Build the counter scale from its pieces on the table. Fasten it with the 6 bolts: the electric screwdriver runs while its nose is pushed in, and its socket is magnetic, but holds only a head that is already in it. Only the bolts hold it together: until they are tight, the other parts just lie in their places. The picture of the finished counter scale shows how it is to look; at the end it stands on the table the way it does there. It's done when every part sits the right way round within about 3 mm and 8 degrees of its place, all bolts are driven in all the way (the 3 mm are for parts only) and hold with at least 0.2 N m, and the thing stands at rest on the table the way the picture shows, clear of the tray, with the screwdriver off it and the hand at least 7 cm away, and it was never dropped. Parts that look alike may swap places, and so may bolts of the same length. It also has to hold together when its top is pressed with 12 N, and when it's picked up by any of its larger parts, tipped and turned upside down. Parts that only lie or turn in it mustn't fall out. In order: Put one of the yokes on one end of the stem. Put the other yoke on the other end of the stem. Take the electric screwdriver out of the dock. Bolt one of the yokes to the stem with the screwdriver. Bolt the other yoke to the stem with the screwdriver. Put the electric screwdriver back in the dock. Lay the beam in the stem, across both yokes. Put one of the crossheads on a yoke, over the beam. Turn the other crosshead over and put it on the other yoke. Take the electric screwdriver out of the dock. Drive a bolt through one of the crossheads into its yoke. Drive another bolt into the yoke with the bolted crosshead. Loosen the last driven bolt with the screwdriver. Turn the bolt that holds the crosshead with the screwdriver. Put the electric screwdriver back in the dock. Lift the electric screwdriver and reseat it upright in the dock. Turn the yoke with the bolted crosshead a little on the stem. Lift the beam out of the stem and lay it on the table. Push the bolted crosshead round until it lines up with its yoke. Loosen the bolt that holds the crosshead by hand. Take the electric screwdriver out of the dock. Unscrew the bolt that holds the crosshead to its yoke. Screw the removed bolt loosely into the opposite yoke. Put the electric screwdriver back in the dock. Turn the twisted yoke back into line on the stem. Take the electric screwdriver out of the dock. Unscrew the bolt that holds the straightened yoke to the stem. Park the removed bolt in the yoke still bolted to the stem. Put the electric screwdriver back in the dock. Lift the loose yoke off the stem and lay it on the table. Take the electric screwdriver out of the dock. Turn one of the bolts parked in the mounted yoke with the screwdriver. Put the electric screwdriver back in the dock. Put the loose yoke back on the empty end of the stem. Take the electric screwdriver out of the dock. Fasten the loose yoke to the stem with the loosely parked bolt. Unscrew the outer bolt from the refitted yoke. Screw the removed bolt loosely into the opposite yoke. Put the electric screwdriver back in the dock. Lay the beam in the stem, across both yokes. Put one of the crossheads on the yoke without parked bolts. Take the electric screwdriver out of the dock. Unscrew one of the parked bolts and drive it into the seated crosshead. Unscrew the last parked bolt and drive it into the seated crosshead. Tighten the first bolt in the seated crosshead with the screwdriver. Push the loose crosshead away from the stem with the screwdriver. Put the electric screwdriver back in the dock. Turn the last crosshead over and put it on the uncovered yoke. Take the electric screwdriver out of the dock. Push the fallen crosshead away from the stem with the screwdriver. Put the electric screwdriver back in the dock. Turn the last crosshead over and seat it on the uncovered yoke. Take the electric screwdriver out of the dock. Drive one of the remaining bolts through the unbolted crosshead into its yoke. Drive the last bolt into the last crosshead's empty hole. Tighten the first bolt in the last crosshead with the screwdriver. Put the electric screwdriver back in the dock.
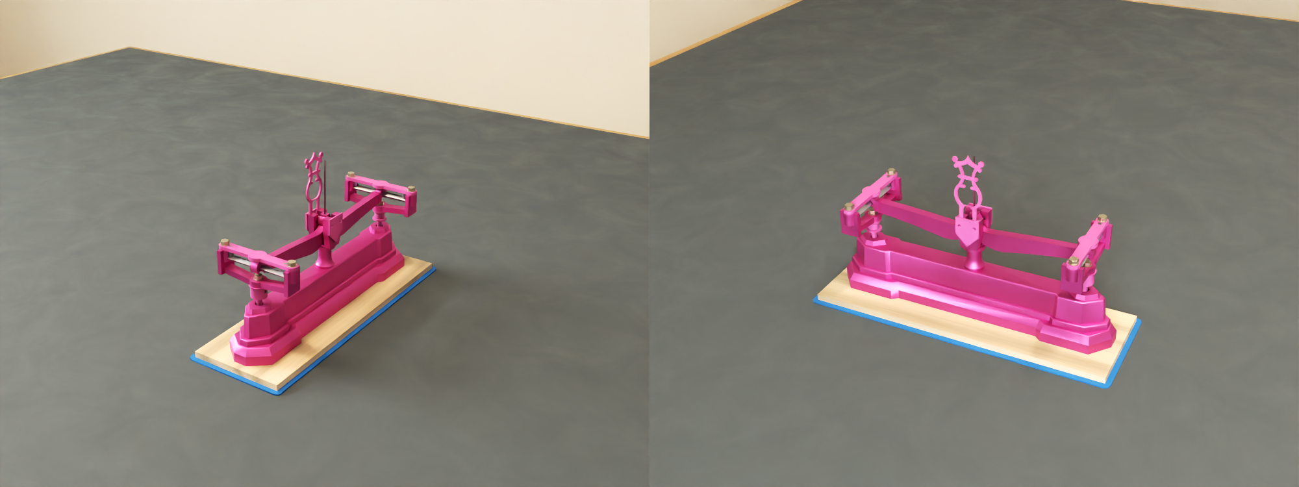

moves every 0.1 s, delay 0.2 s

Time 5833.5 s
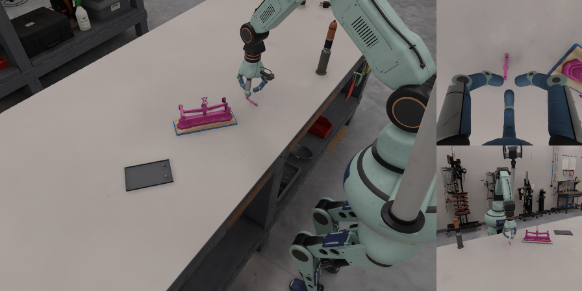C546 R528702509500600500402500482022t500481633i516510633m483509633e566577463

R504505497500518500500
R503505497500518500500
R503504497500518500500
R504504497500518500500
